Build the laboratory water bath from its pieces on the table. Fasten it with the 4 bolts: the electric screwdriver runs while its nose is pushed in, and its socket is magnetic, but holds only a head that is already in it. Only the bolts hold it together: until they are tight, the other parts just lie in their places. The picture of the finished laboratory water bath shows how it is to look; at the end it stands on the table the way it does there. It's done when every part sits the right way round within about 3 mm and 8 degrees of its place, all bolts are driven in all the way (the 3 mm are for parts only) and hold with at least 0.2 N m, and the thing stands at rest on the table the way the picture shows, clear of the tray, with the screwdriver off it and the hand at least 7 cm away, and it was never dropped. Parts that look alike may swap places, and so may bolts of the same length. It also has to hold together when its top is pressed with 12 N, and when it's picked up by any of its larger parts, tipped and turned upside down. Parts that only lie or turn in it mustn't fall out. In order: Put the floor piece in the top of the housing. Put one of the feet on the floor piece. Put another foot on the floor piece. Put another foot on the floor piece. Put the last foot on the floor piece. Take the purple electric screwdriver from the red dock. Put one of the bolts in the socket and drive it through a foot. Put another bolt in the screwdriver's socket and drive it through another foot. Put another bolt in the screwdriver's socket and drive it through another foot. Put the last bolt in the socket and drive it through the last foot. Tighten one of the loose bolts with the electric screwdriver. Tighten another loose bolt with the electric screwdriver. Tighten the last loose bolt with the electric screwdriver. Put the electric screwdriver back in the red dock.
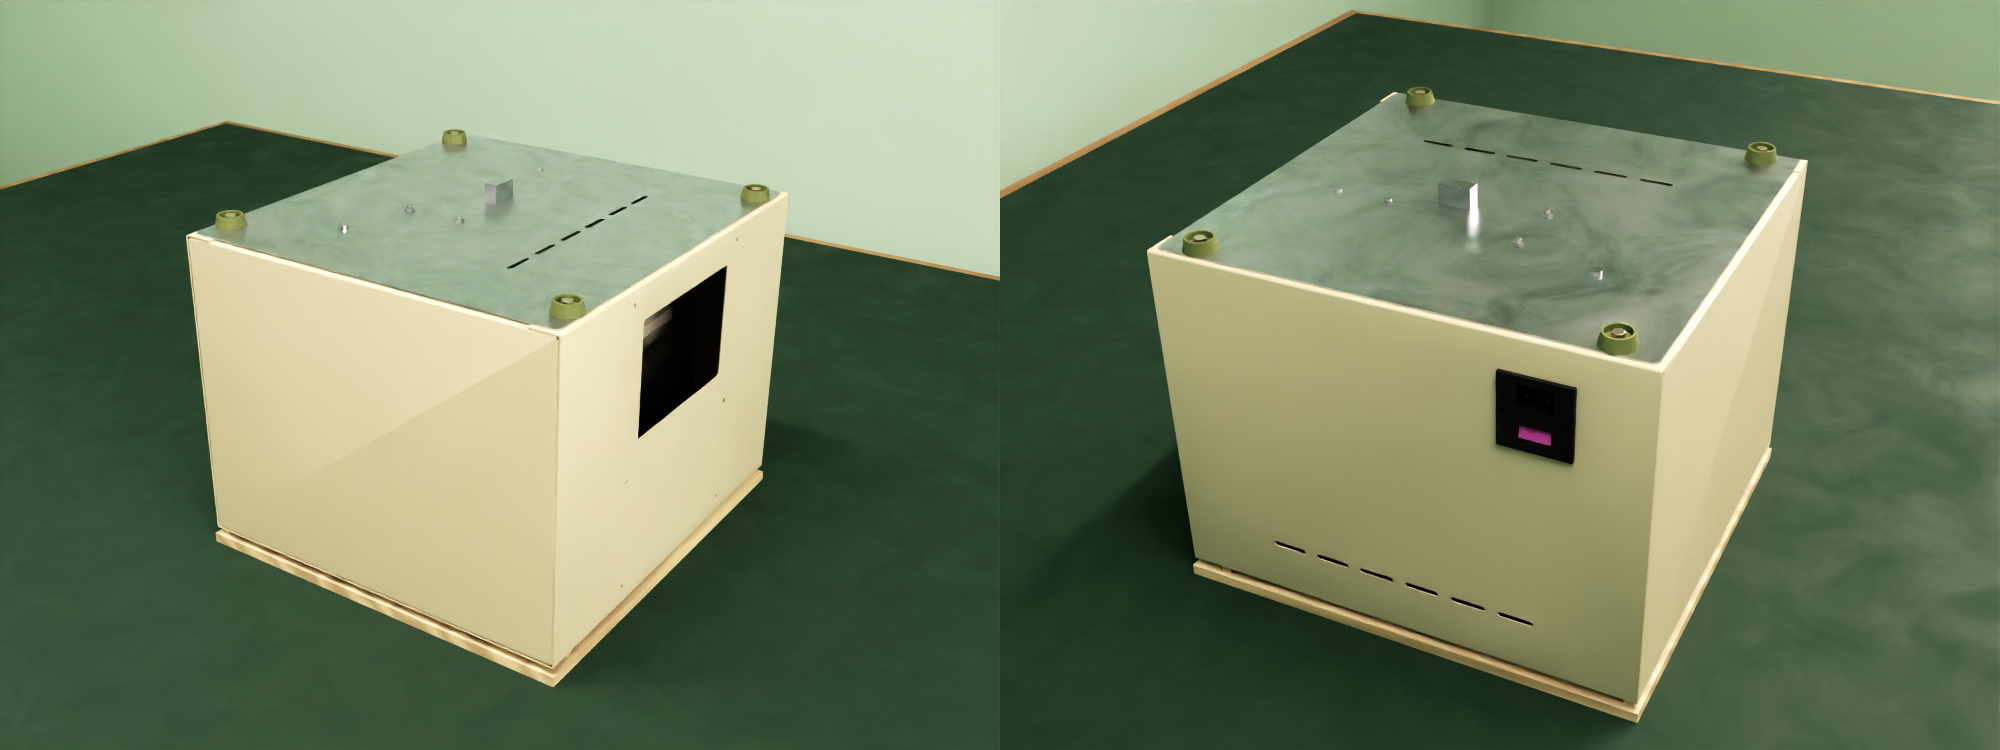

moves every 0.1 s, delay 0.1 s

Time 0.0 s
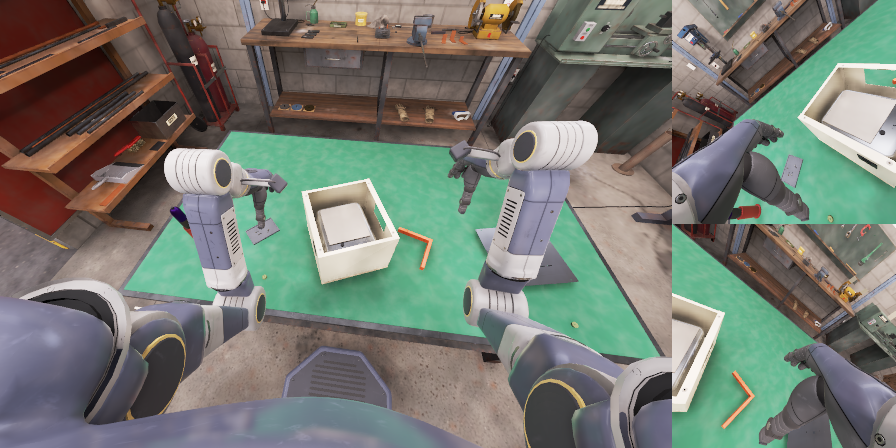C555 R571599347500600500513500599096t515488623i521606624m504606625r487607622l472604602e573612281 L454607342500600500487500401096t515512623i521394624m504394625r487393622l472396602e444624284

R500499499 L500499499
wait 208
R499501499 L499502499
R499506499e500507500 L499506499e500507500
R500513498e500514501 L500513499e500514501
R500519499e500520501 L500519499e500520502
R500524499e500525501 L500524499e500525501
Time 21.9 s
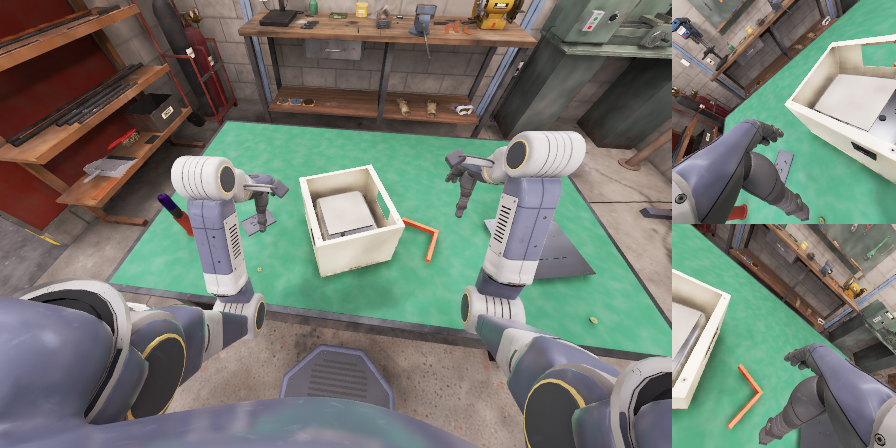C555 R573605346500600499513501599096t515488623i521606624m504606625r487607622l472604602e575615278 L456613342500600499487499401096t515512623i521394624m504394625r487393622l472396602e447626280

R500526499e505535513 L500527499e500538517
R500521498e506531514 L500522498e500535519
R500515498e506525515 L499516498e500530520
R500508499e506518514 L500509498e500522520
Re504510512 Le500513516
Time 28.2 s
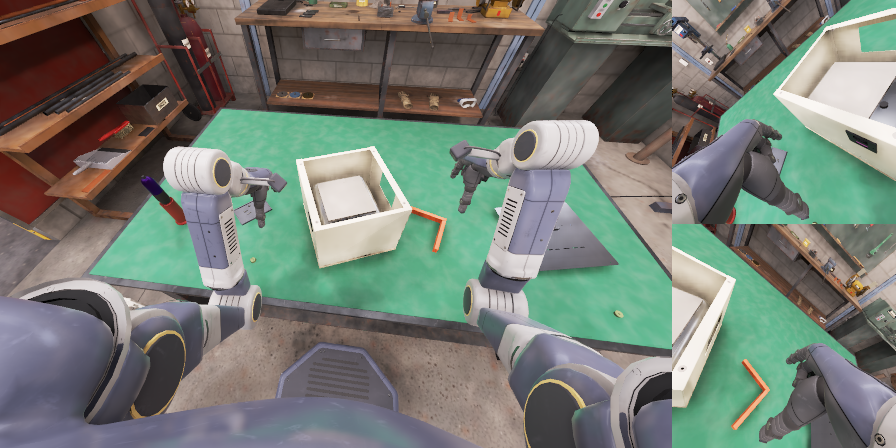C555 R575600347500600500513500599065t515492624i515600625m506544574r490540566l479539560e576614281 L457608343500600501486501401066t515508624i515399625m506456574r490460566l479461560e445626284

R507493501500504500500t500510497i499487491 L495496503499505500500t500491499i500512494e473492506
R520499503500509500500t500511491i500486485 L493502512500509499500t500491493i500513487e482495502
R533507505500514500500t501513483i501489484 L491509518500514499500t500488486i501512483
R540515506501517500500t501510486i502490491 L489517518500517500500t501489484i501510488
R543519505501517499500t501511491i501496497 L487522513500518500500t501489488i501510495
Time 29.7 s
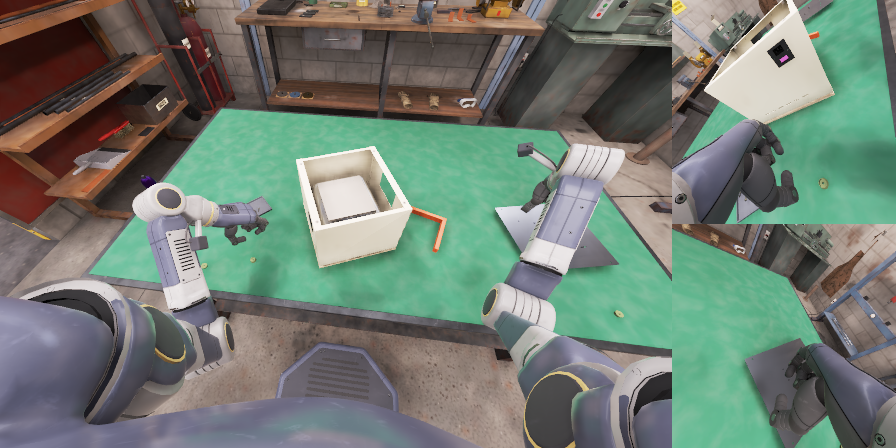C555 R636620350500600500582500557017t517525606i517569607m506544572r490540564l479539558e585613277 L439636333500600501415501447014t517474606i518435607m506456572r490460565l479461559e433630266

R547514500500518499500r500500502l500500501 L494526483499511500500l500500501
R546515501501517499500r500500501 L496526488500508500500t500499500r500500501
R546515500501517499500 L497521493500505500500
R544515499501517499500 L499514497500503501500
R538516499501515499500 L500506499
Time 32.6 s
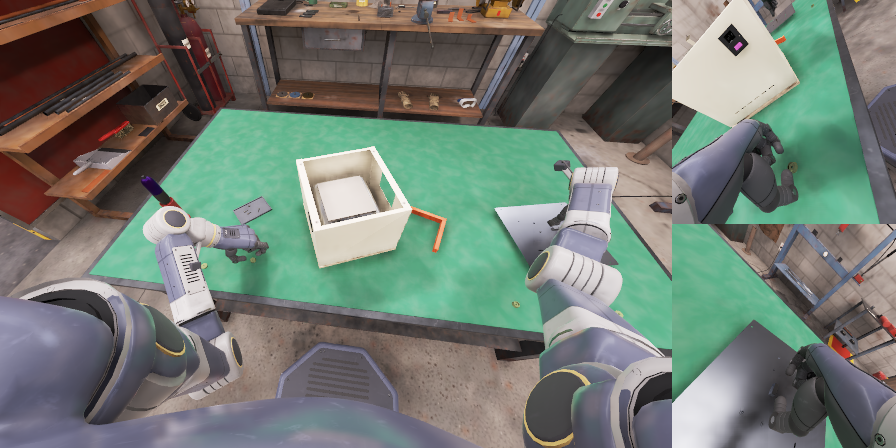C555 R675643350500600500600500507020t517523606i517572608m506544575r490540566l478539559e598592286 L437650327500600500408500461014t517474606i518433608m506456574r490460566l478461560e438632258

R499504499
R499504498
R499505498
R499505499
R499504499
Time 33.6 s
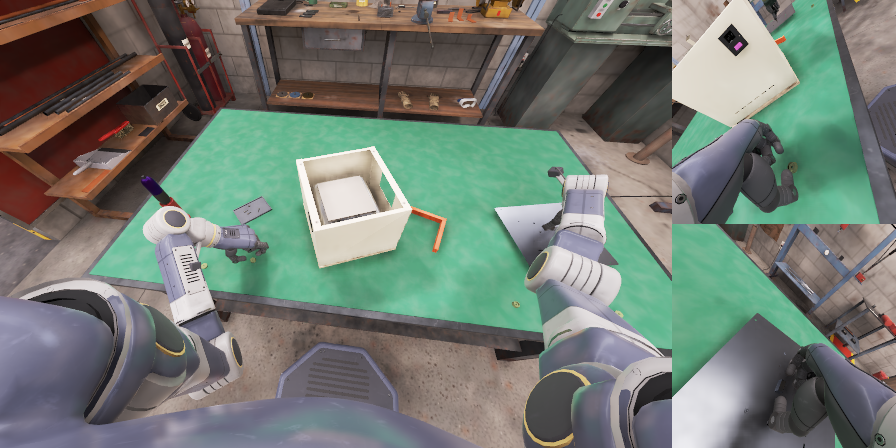C555 R675649350500600500600500507020t517523606i517572608m506544575r490540566l478539559e598592286 L437650327500600500408500461014t517474606i518433608m506456574r490460566l478461560e438632258

R499505498
R500504499
R500504499
R499505499
R499499499
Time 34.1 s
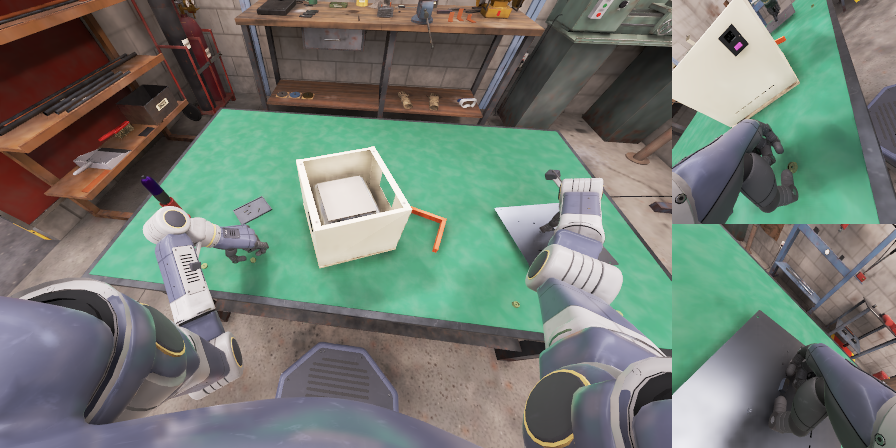C555 R675652350501600500600499507020t517523606i517571607m506544575r490540566l478539559e598592287 L437650327500600500408501461014t517474606i518433608m506456574r490460566l478461560e438632258

hold
Ri500501501
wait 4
Ri500502501
Ri499502501
R499500498
R499501498t500501500i499500501
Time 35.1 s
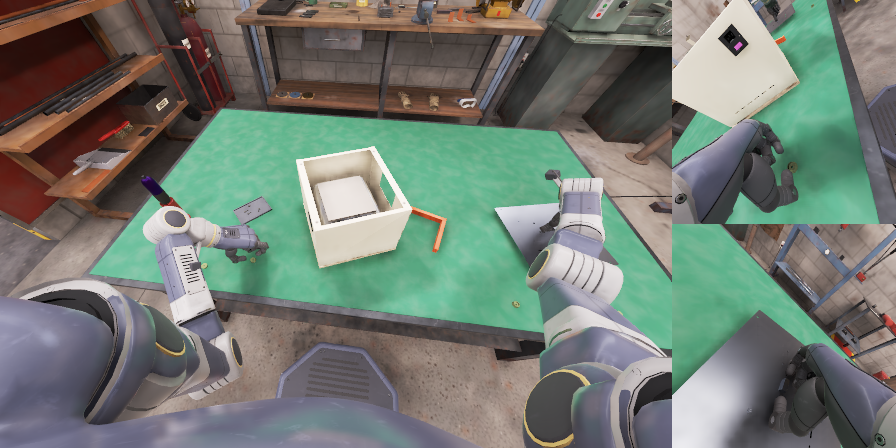C555 R675651350500600500600500507020t517523606i517571608m506544575r490540566l478539559e599592287 L437650327500600500408501461014t517474606i518433608m506456574r490460566l478461560e438632258

R499502498t501505500i501495500
hold
Ri500495500
Ri500496500
Rt500501500i500496501
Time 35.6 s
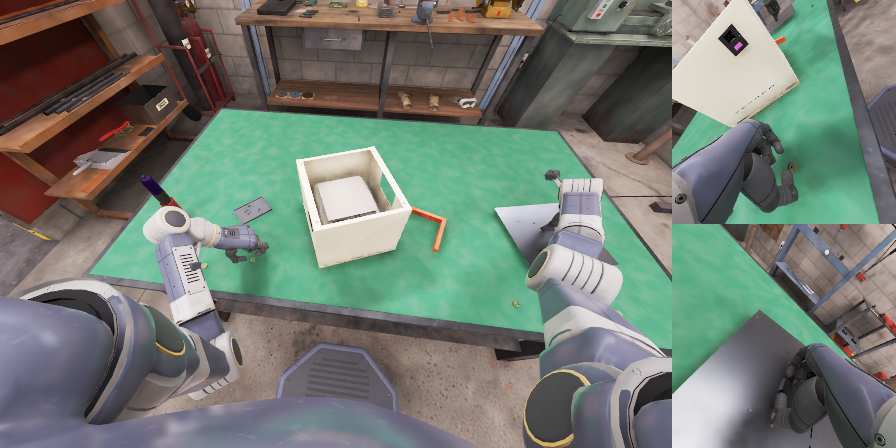C555 R675652350501600500600499507013t518527606i517567607m506544575r490540566l478539559e598592287 L437650327500600500408501461014t517474606i518433608m506456574r490460566l478461560e438632258

Rt500502500i501496501
Rt500503500i501496501
Rt500504500i501495500
Ri500495500
Rt500499500i499500500
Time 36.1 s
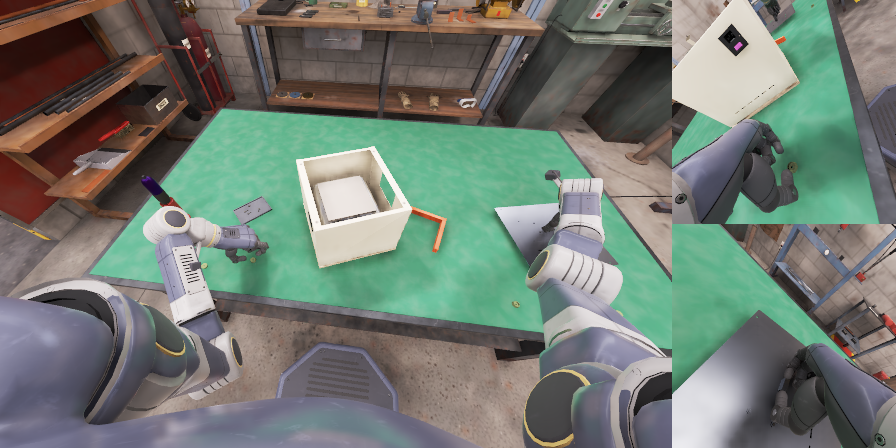C555 R675652350501600500600499507007t518530606i519561608m506544575r490540566l478539559e598592287 L437651327500600500408501461014t517474606i518433608m506456574r490460566l478461560e438632258

Rt500501499i500498499m500500499r500500499
Rt501504498i501496498m500500497r500500497l501500497
Rt501505498i501495498
Rm500500497r500500497
Rt500505498i501493498m500500497r500500497l501500498
Rm500500497l501500498
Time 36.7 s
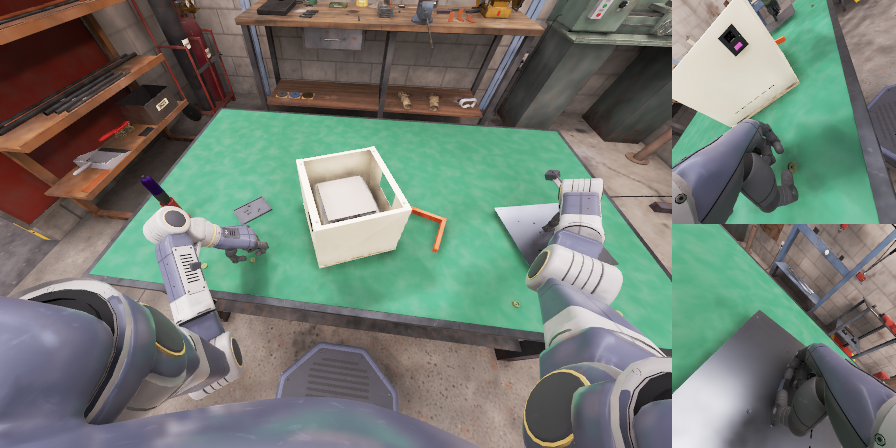C555 R675652350501600500600499507006t518532606i518561607m506544570r490540562l479539556e598592287 L437650327500600500408501461014t517474606i518433608m506456574r490460566l478461560e438632258

Rm500500497r500500497l500500498
Rm500500497r500500497l500500498
Rm500500497l500500498
Rm500500497r500501498l500501498
Rm500500497
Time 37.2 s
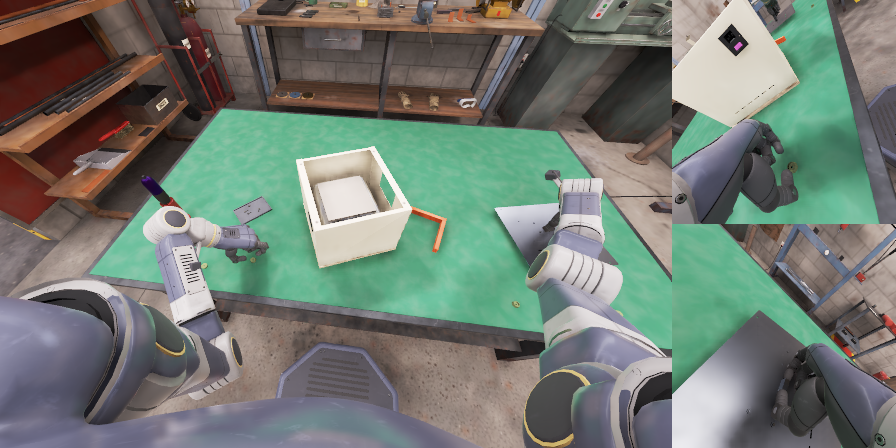C555 R675652350501600500600499507006t518532606i518561608m506544566r490539558l479540553e598592287 L437650327500600500408501461014t517474606i518433608m506456574r490460566l478461560e438632258

Rl500501499
Rt500507496i501491496m500501499r499501499l500501499
Rt501513494i502487493r499502500l500501500
Rt502517491i504483490r500502499l500501500
hold
Ri504482490m500500499r500501499l500500499
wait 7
R498500498
R497498499
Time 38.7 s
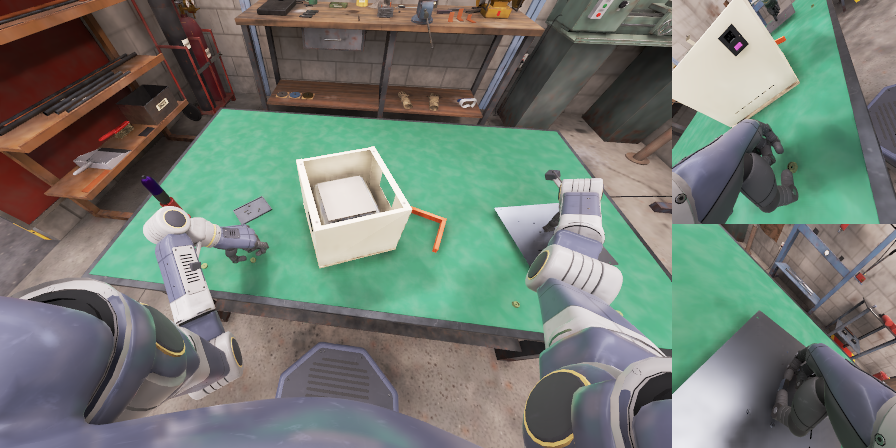C555 R675652350501600500600499507006t518532607i518560608m506545563r490543556l478542551e598592287 L437650327500600500408501461014t517474606i518433608m506456574r490460566l478461560e438632258

R498496499i504482489
R498494499
R498490499
R499486499t501518490
R499484499
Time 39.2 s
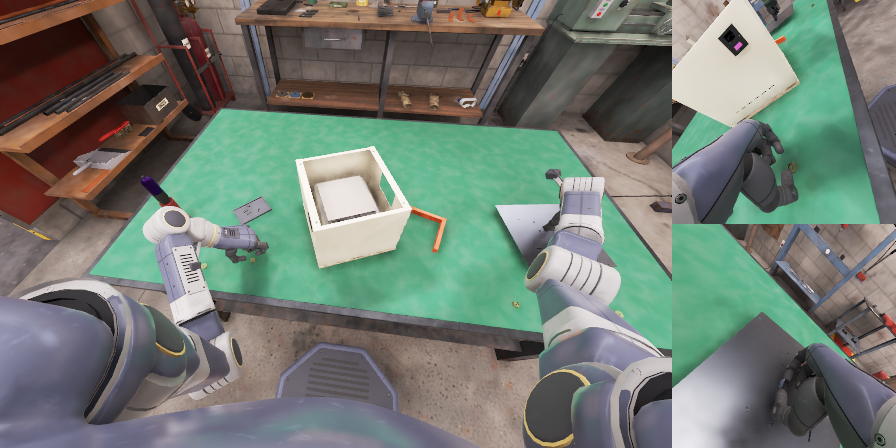C555 R674651350500600500600500507006t519532607i518560609m506545563r490543556l478542551e598593286 L437650327500600500408500461014t517474606i518433608m506456574r490460566l478461560e438632258

R499484499
R499487499
R500490499
R499493499
hold
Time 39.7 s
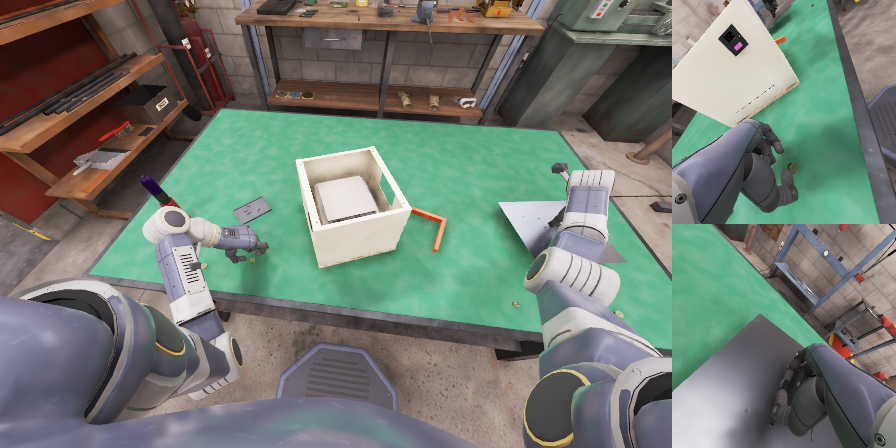C555 R675645350500600500600500507006t518532607i518560609m506545563r490543556l478542551e598593286 L437650327500600500408500461014t517474606i518433608m506456574r490460566l478461560e438632258

hold
hold
hold
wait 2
Ri504482488
hold
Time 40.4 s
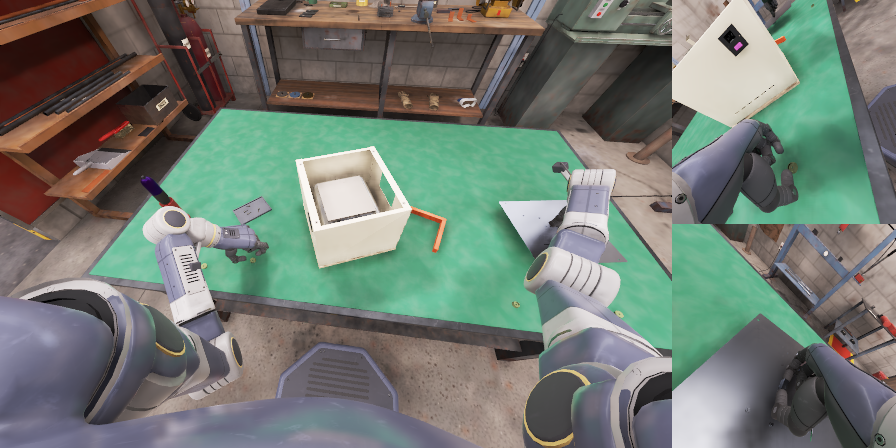C555 R674645350500600500600500507006t518532607i518560609m506545563r490543556l478542551e598593286 L437650327500600500408500461014t517474606i518433608m506456574r490460566l478461560e438632258

hold
hold
hold
hold
Ri504482487
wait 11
Rt500517490
hold
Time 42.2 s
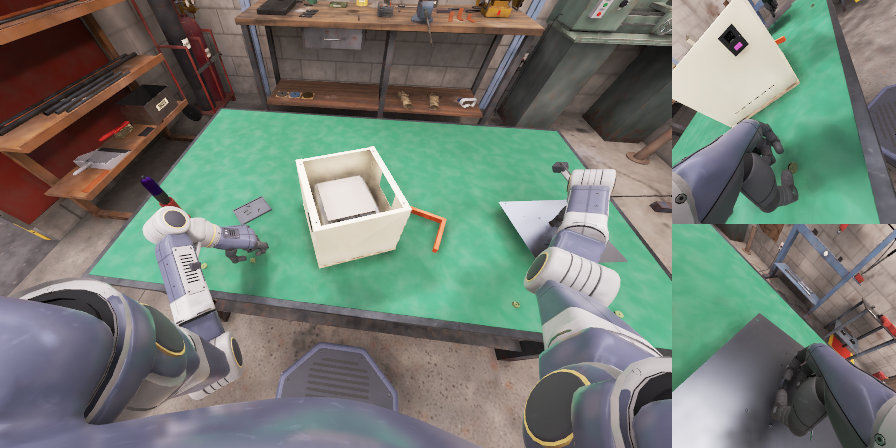C555 R674645350500600500600500507006t518532607i518560609m506545563r490543556l478542551e598593286 L437650327500600500408500461014t517474606i518433608m506456574r490460566l478461560e438632258

hold
hold
hold
hold
hold
hold
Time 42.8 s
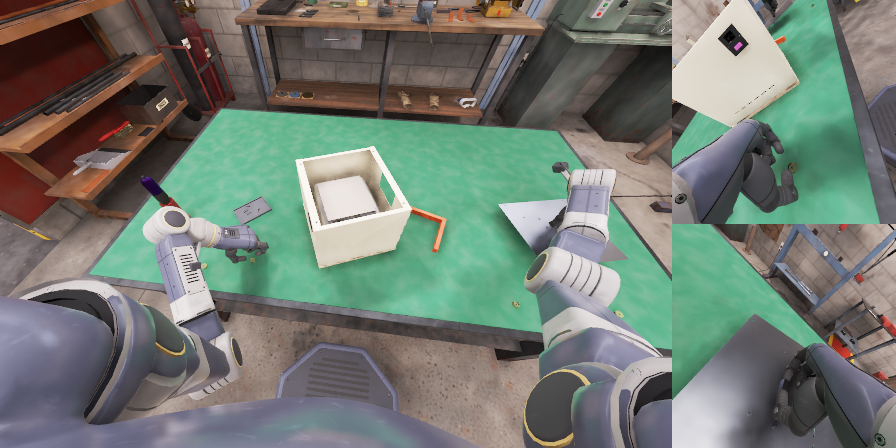C555 R674645350500600500600500507006t517532607i518560609m506545563r490543556l478542551e598593286 L437650327500600500408500461014t517474606i518433608m506456574r490460566l478461560e438632258

R499494499
R497487499500499500500t502517491
R494478499500497500500
R487470499501495500500
R480464499501492500500
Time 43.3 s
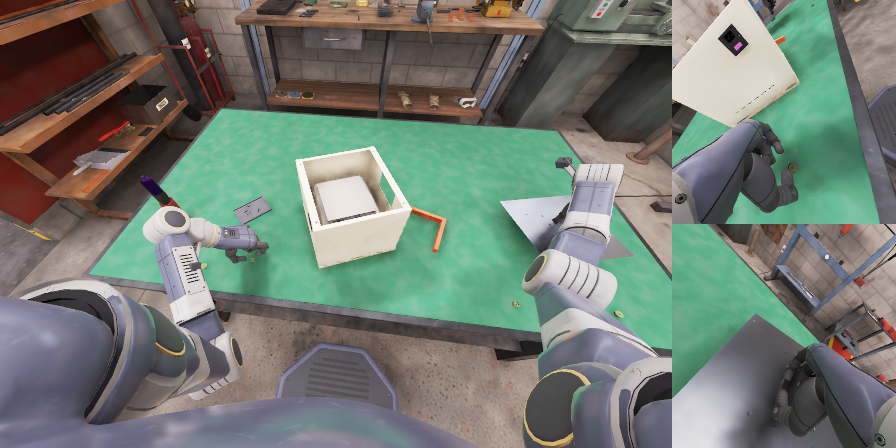C555 R673639347500600500600500510006t517532607i518560609m506545563r490543556l478542551e597595282 L436651324500600500408500461014t517474606i518433608m506456574r490460566l478461560e437633255

R474463499500490500500
R471464501500489500500
R470466501500488500500
R469467501500488501500
R469466502500488501500
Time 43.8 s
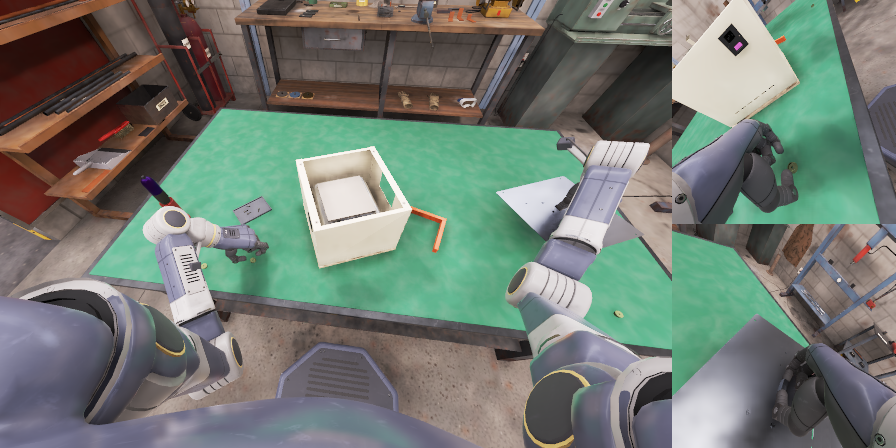C555 R659621350501600501596499529006t518532607i518560609m506545563r490543556l478542551e593602283 L437650327500600500408500461014t517474606i518433608m506456574r490460566l478461560e438632258

R468465502500488500500
R468466502500488500500
R467468502500488501500
R466470502501488501500
R464472502501488501500
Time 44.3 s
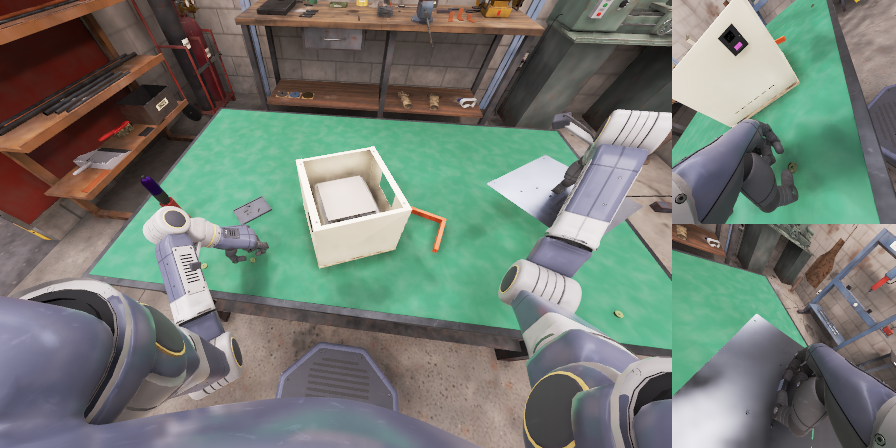C555 R642604352500600501587499549006t518532607i518559609m506545563r490543556l478542551e591602284 L437650327500600500408500461014t517474606i518433608m506456574r490460566l478461560e438632258

R461475502500487501500
R459479503500487501500
R457484503500487500500
R456488503500487500500e492502504
R455492503500488501500
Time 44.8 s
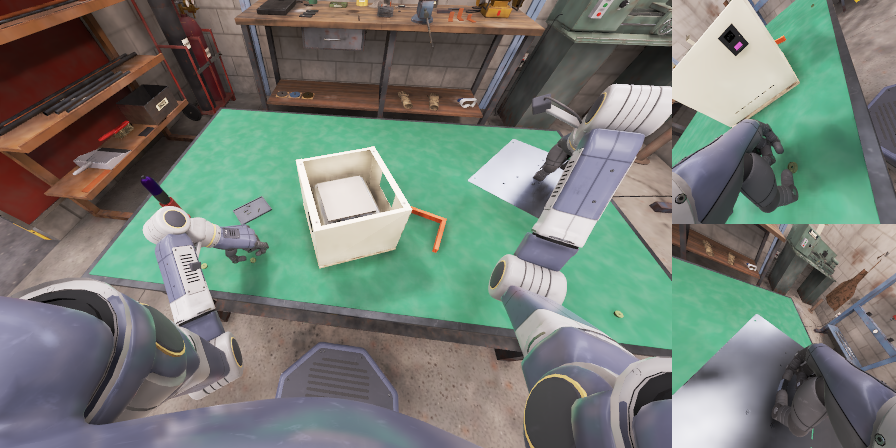C555 R621594353500600502573499569006t518532607i518559609m506545563r490543556l478542551e587602287 L437651327500600500408500461014t517474606i518433608m506456574r490460566l478461560e438632258

R456495502500488501500i504482486
R457497502500488501500
R458497502500488501500
R457497502500488501500
R456497503500489501500
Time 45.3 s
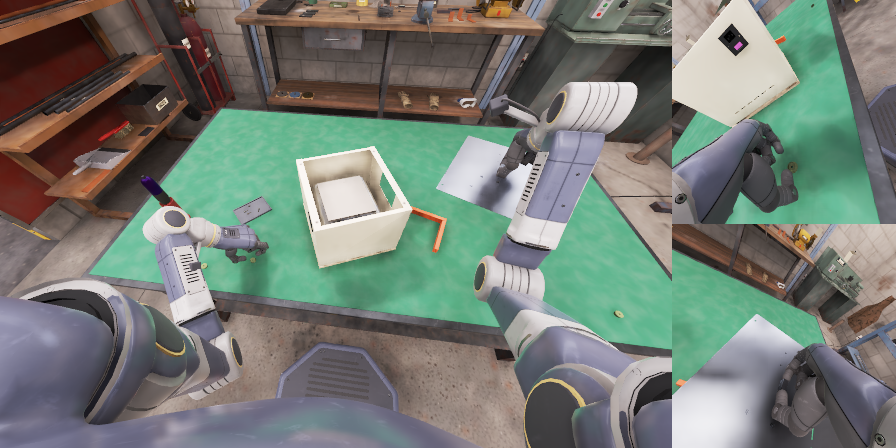C555 R597593355499600502555499583006t518532607i518559609m506545563r490543556l478542551e581605289 L437650327500600500408500461014t517474606i518433608m506456574r490460566l478461560e438632258

R457497503500489501500
R458496503500488500500
R458496502500488500500
R458496502500488501500
R457497502500488501500
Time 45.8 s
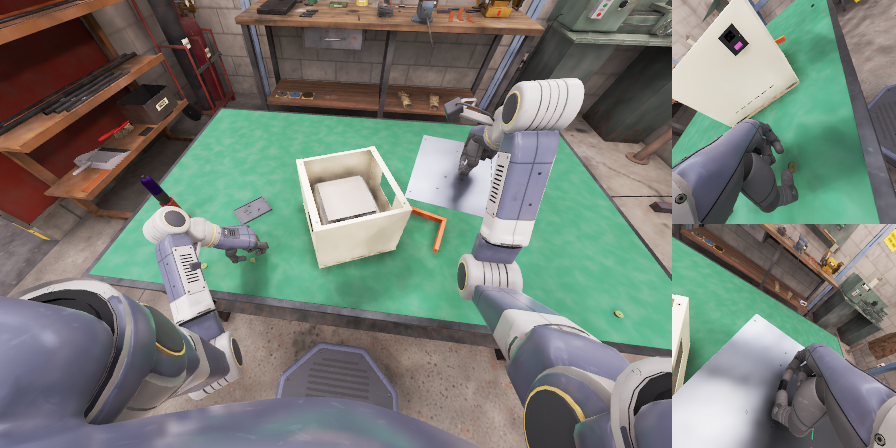C555 R574592357498600501535500594006t518532607i518559608m506545563r490543556l478542551e573606291 L437650327500600500408500461014t517474606i518433608m506456574r490460566l478461560e438632258

R457496502501489501500e489498505
R457497502501489501500
R457497502500488500500
R456498502500488500500
R457498502500488501500
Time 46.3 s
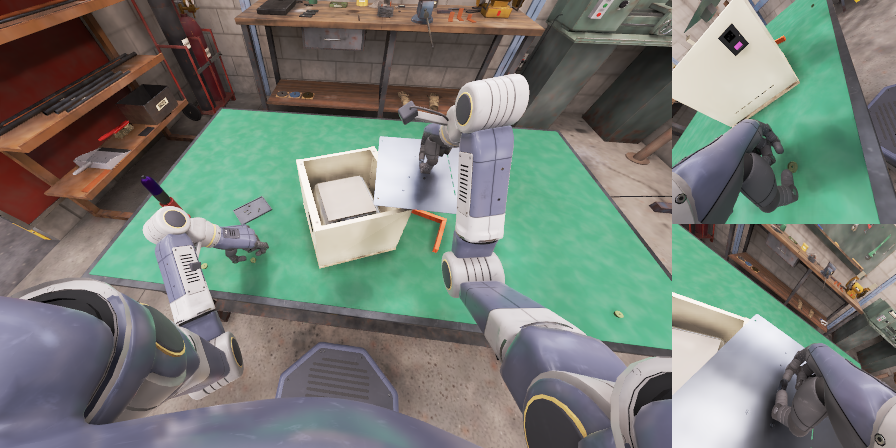C555 R550592359497600501513500599006t518532607i518559608m506545563r490543556l478542551e566605294 L437651327500600500408501461014t517474606i518433608m506456574r490460566l478461560e438632258

R457498501500488501500
R458497500501489501500
R458497501501489501500
R458497502500488501500
R457498503500488500500
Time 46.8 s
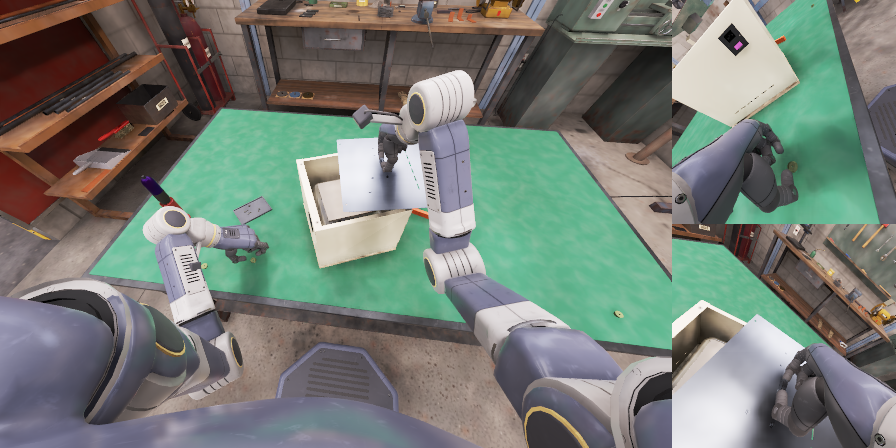C555 R526592361496600500491499600006t518532607i518559608m506545563r490543556l478542551e557604297 L437651327501600500408501461014t517474606i518433608m506456574r490460566l478461560e439632258

R459500502501489500500
R465503501501490501500
R473506501501492501500
R481511500500494501500
R488514500500496501500
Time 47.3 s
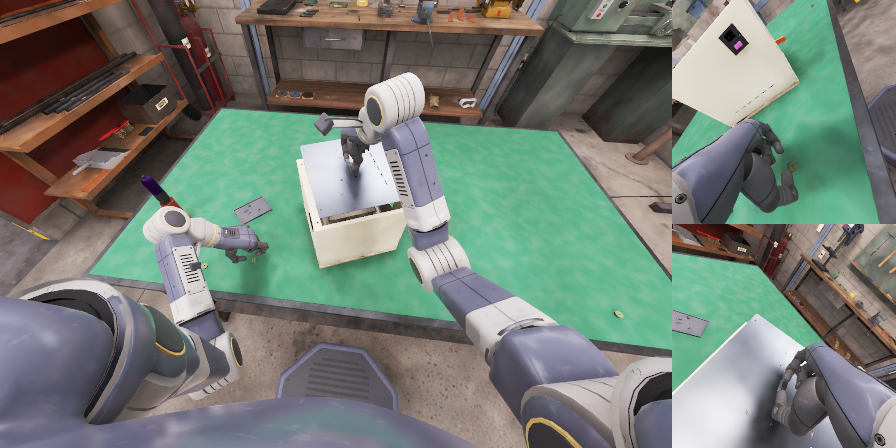C555 R507595363496600500473499596006t518532607i518559608m506545563r490543556l478542551e550602298 L437651327501600500408501461014t517474606i518433608m506456574r490460566l478461560e439632258

R495513499500498500500
R499510498501499500500
R501505498
hold
hold
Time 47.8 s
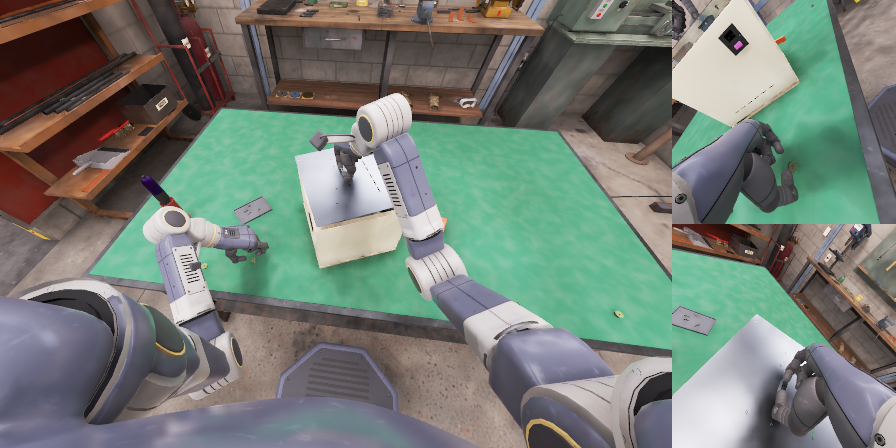C555 R504601363495600500470498595006t518532607i518559608m506545563r490543556l478542551e549606295 L437651327501600500408501461014t517474606i518433608m506456574r490460566l478461560e439632258

hold
hold
hold
hold
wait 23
R501501498499501501500
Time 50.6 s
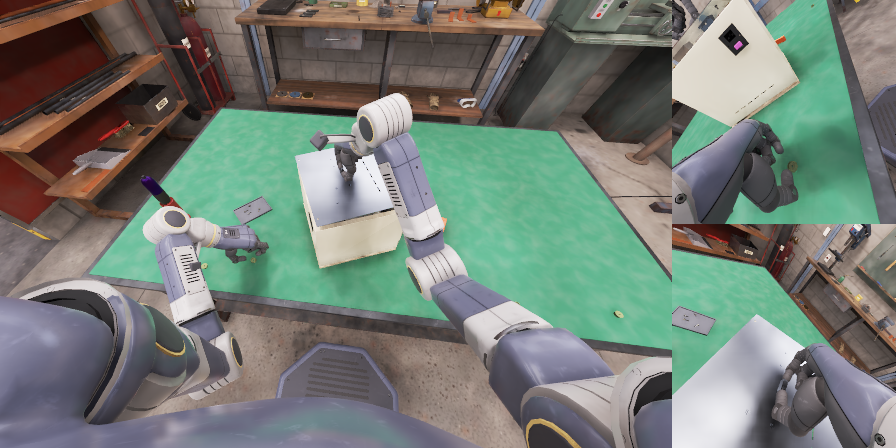C555 R504601363495600500470498595006t518532607i518559608m506545563r490543556l478542551e549606295 L437651327501600500408501461014t517474606i518433608m506456574r490460566l478461560e439632258

R502505498499502501500
R502506499499502501500
R502505499
R501503499500501501500
R501501499
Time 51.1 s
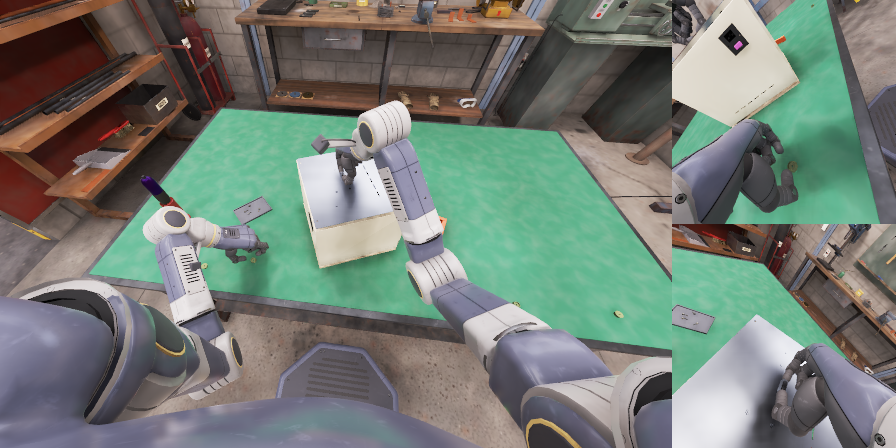C555 R505605363494600499473500596006t518532607i518559608m506545563r490543556l478542551e549607294 L437651327501600500408501461014t517474606i518433608m506456574r490460566l478461560e439632258

R501500499
R501500499
R501500498
hold
hold
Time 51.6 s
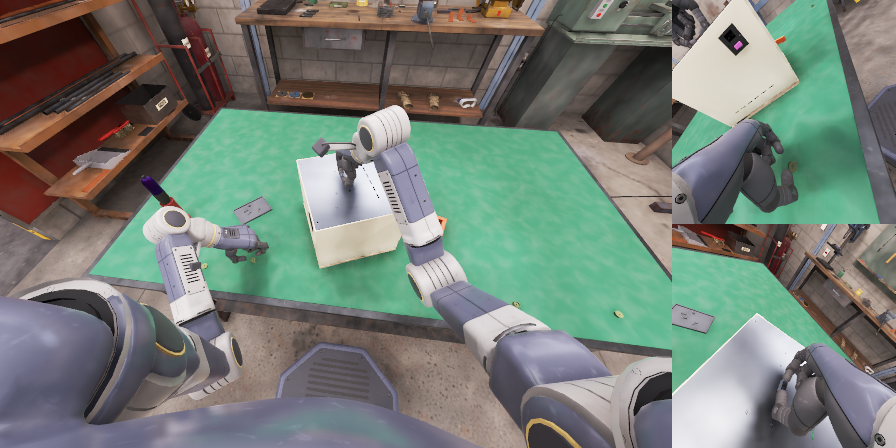C555 R505606363493600499473499596006t518532607i518559608m506545563r490543556l478542551e549608293 L437651327501600500408501461014t517474606i518433608m506456574r490460566l478461560e439632258

hold
hold
hold
hold
R501498499
hold
hold
hold
hold
hold
hold
hold
R501499499
hold
R501500499
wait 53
Rt502517491
hold
hold
R501501499t501509496i502490494
Rt499500500i500499500
Rt500498500i500501500
Rt500497501i500503500
R501500499t500496500i500504500
Rt499493501i498509500m500499503r500499502l500499501
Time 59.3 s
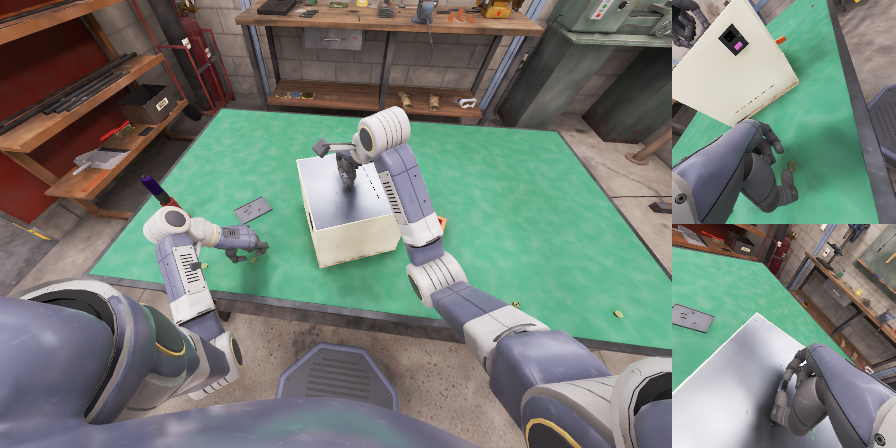C555 R505607363493600499473499596008t518530607i518561608m506545563r490543556l478542551e550609293 L437651327501600500408501461014t517474606i518433608m506456574r490460566l478461560e439632258

Rt499490500i499510500m500499507r500498504l501497503
Rt499490500i499507499m500498507r500499503l501498505
Rt499492499m500500506r500499506l501499503
Rt499495499m500500505r500499505l500500502
Rt499498499r500499505l500500502
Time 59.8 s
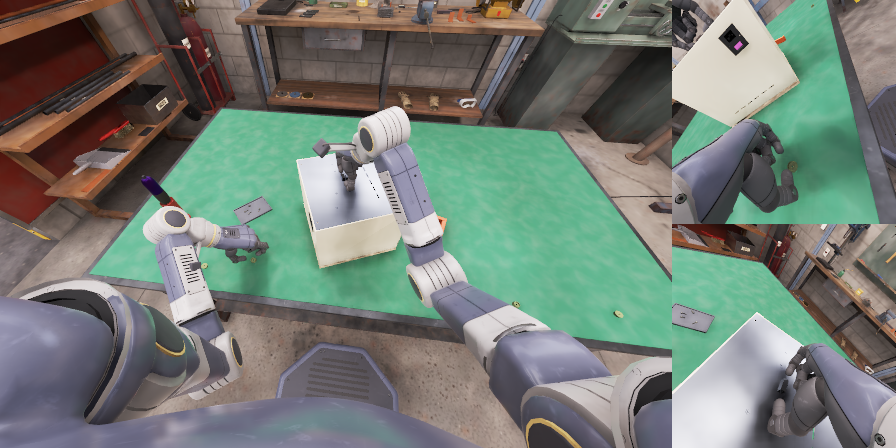C555 R505607363493600499473499596024t517518607i517572608m506543570r490541561l479539555e550609293 L437651327501600500408501461014t517474606i518433608m506456574r490460566l478461560e439632258

R501499499t501500499r500500502
R501498499t501501499r500500502
Rt501503499m500500501r500500501l501500502
R500498499t500504500
R500498499
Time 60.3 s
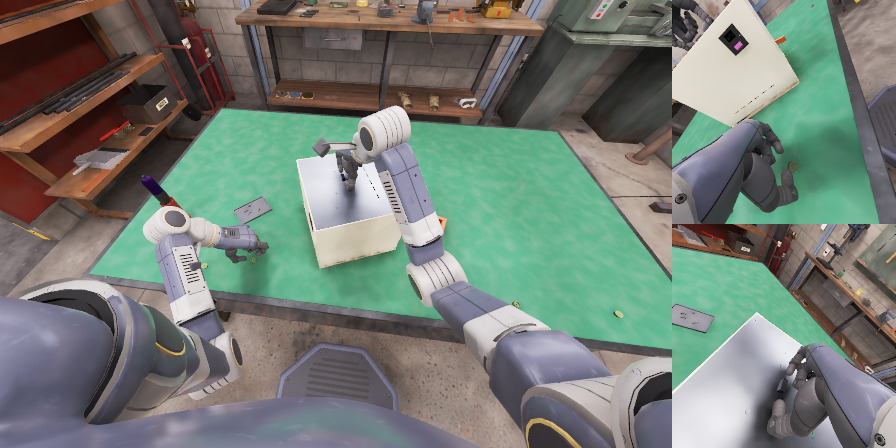C555 R505607363493600499473499596024t517519606i517572607m506543574r490540566l479539558e550609293 L437651327501600500408501461014t517474606i518433608m506456574r490460566l478461560e439632258

R500496498l500500501
R500493498t500501500
R500490499t500501500
R501487500
R501486500
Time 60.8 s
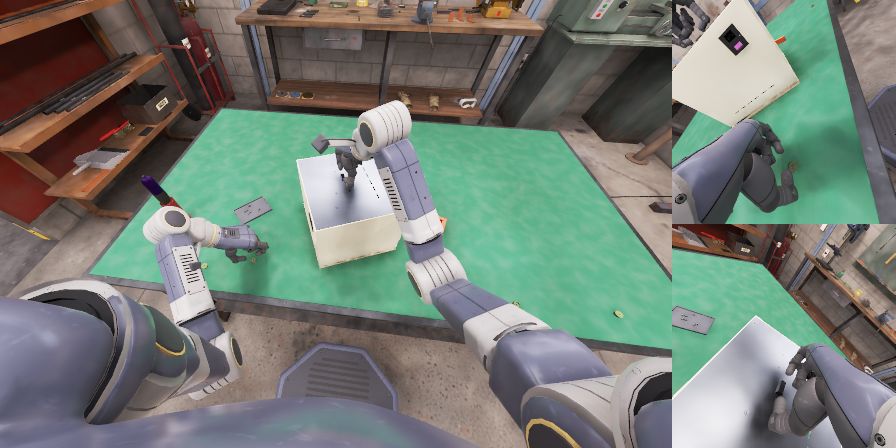C555 R505604363493600499473499596021t517522606i517572607m506543574r490540566l479539559e549607294 L437651327501600500408501461014t517474606i518433608m506456574r490460566l478461560e439632258

R501488499
R501491498
hold
hold
hold
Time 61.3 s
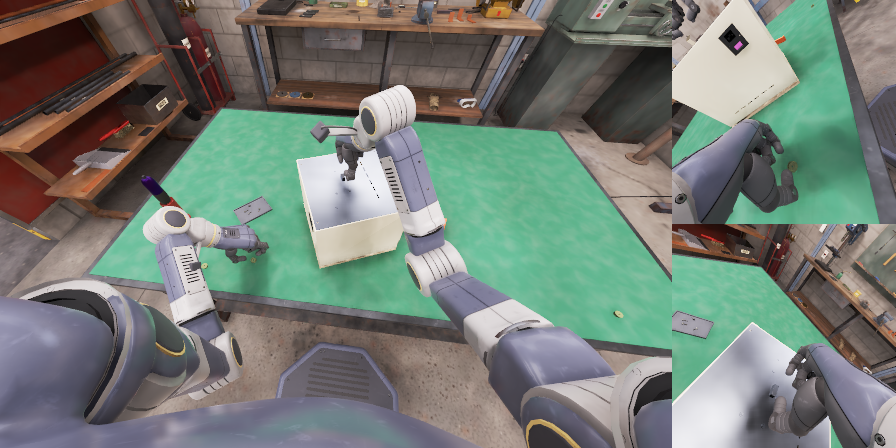C555 R505599363493600499473499596020t517522606i517572607m506543574r490540566l479539559e548604297 L437651327501600500408501461014t517474606i518433608m506456574r490460566l478461560e439632258

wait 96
L500500499
L500502499
L500504500
L500505500
L500505499
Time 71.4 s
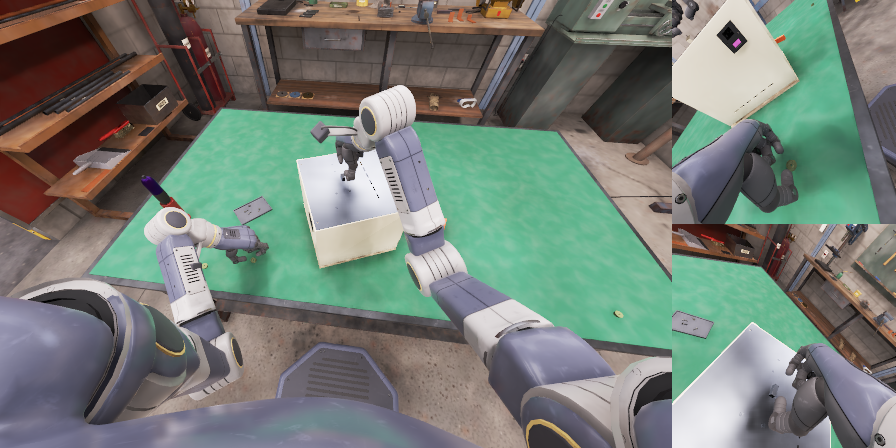C555 R505599363493600499473499596020t517522606i517572607m506543574r490540566l479539559e548604297 L437652327501600500408501461014t517474606i518433608m506456574r490460566l478461560e439632258

L500505499
L500505499
L501505499
L501505500
L500505500
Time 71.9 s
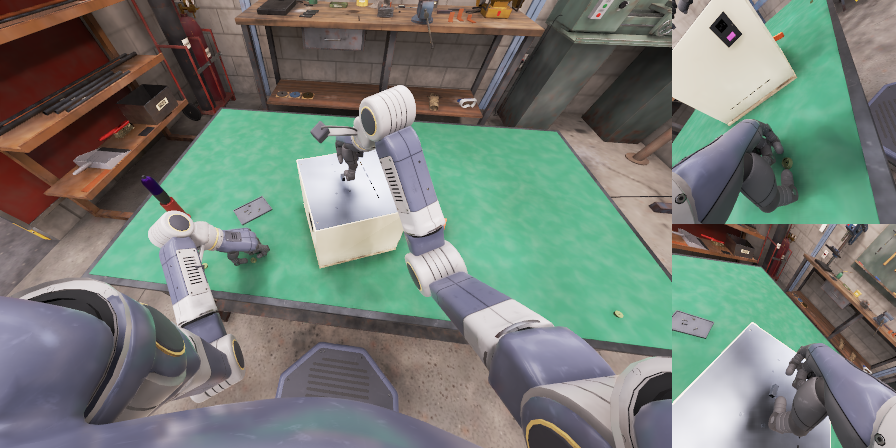C555 R505599363493600499473499596020t517522606i517572607m506543574r490540566l479539559e548604297 L437655327501600500408501461014t517474606i518433608m506456574r490460566l478461560e440633257

L500505499
L500505498
L501504498
L501499499
hold
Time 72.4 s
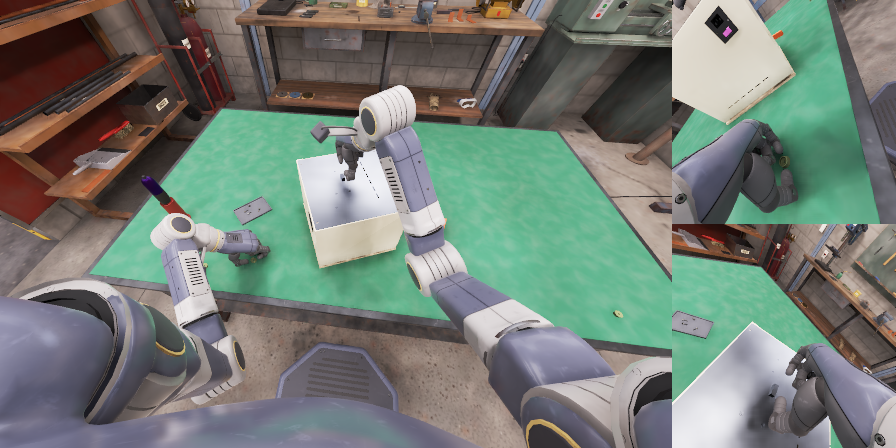C555 R505599363493600499473499596020t517522606i517572607m506543574r490540566l479539559e548604297 L437657327501600501408501461014t517474606i518433607m506456574r490460566l478461560e440633257

hold
Li499499500
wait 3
Lt501498500i500502501
Lt501495500i501504500
Li500505500
L500500499i501505500
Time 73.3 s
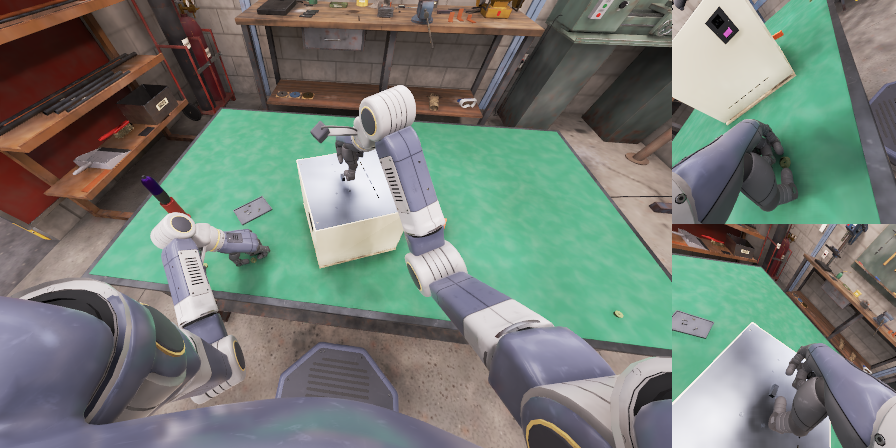C555 R505599363493600499473499596020t517522606i517572607m506543574r490540566l479539559e548604297 L437657327501600500408501461010t518471606i518435608m506456574r490460566l478461560e440633257

Li501505500
Lt500499500i501505500
Lt500498500i500505500
Lt500497500i500502500
Lt500499499i500501499
Lt500497498i500503498m500500497r500500497l501500498
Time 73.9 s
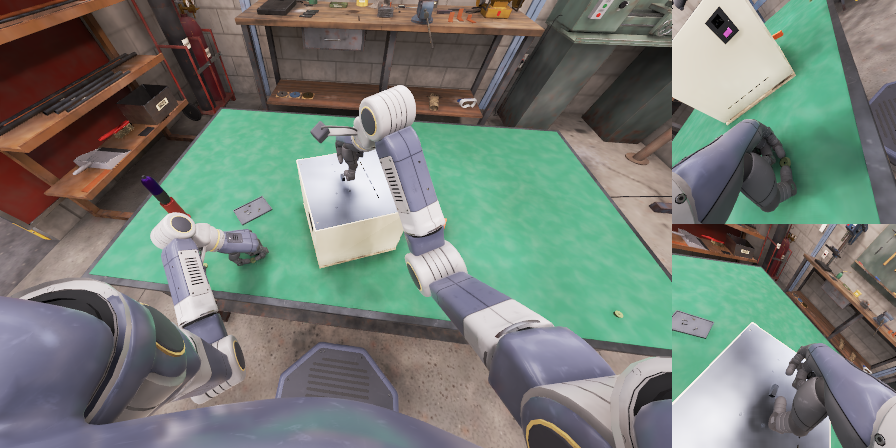C555 R505599363493600499473499596020t517522606i517572607m506543574r490540566l479539559e548604297 L437657327501600500408501461005t518468607i518441608m506456574r490460566l478461560e440633257

hold
Lt500496498i501505498m500500497r500500497l501500497
Lm500500497r500500497
Lm500500497r500500497l500500497
Lm500500497r500500497
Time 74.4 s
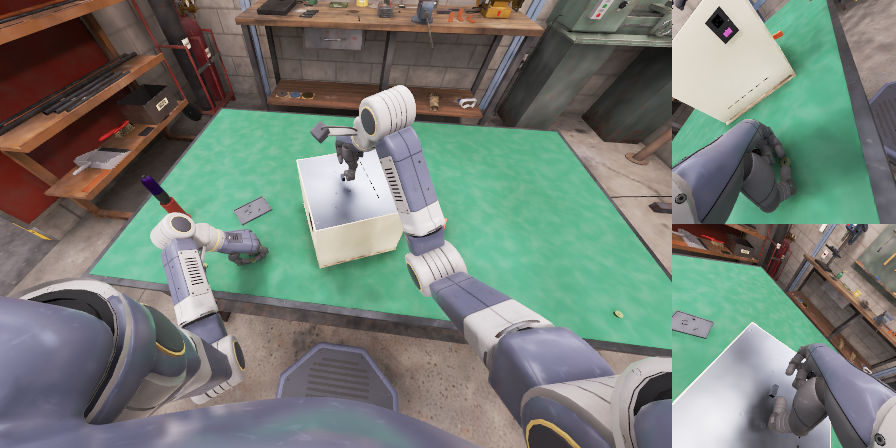C555 R505599363493600499473499596020t517522606i517572607m506543574r490540566l479539559e548604297 L437657327501600500408501461005t518468606i518440608m507456570r490460563l479461557e440633257

Lt500497498m500500497r500500497l500499498
L501498499t500498499i501504499m500500497r500499498l500499498
L501496499
L501493499m500499500r499498500
L500491499t500499499i500503498m500500501r499499501l500500501
